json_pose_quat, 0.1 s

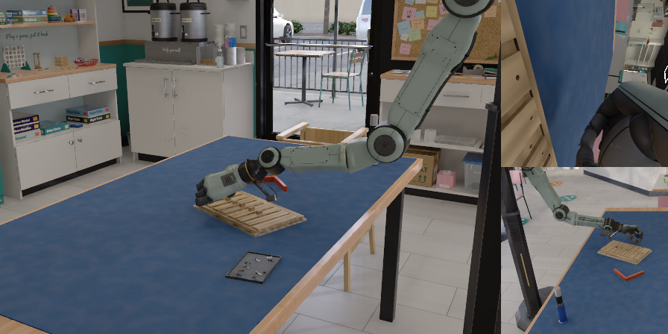R 695 -349 48, 41 -71 -58, 87 50 0, 0, tips 22 46 129, 25 65 130, 8 52 84, -13 49 75. Base. Camera 757 1294 637, -12 -95 -28, -99 12 -1
{"arm": {"position": [0.695, -0.349, 0.048], "rotation": [0.398, 0.445, 0.769, -0.230], "gripper": 0.000, "thumb": [0.022, 0.046, 0.129], "index": [0.025, 0.065, 0.130], "middle": [0.008, 0.052, 0.084], "ring": [-0.013, 0.049, 0.075]}, "base": [0.000, 0.000, 0.000]}

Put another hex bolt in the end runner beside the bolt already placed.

{"arm": {"position": [0.695, -0.332, 0.044], "rotation": [0.349, 0.477, 0.777, -0.215], "thumb": [0.022, 0.047, 0.127], "index": [0.025, 0.064, 0.130], "middle": [0.008, 0.052, 0.085]}}
